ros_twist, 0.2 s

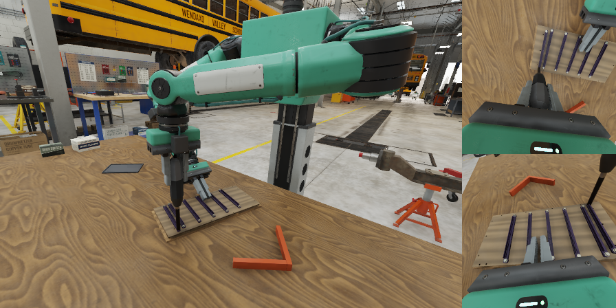R 459 -38 790, 18 81 -56, 98 -21 0, 7. L 615 19 930, 1 0 -100, -96 28 -1, 30. Base. Camera 887 406 1155, -74 -59 -33, -64 77 4

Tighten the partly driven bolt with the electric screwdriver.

right_twist: {linear: {x: 0.000, y: 0.000, z: 0.000}, angular: {x: 0.00, y: 0.00, z: 0.00}}
right_gripper: {position: 0.009}
left_twist: {linear: {x: 0.000, y: 0.000, z: 0.000}, angular: {x: 0.00, y: 0.00, z: 0.00}}
left_gripper: {position: 0.020}
cmd_vel: {linear: {x: 0.000, y: 0.000}, angular: {z: 0.00}}
